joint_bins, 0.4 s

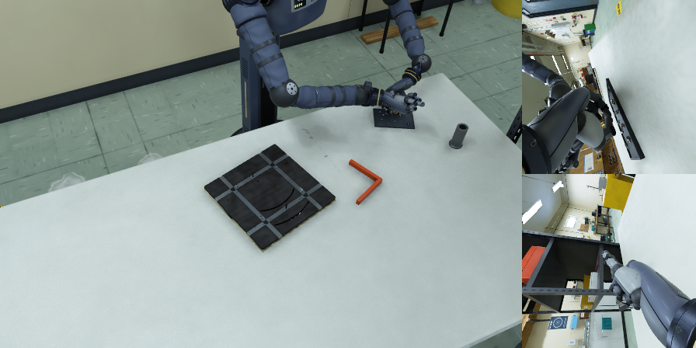R joints 50 9 -97 77 118 47 61, 562 164 196, 33 87 36, 91 -19 -37, 0, tips 66 95 80, 22 37 71, 5 31 63, -11 30 61, -29 43 73. L joints 17 48 -46 84 -54 52 10, 471 171 23, 66 -56 -50, 65 76 0, 0, tips 18 -40 106, 19 -53 108, 7 -44 67, -10 -42 60, -22 -40 54. Torso joints 738. Base. Camera 1246 -1119 1369, -49 41 -77, 64 77 0

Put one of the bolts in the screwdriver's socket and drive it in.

128 128 128 128 128 128 128 0 128 128 128 128 128 128 128 128 128 128 128 128 128 128 128 130 129 128 130 127 128 131 1 128 128 128 128 128 128 128 128 127 128 127 126 128 127 126 128 128 128 128
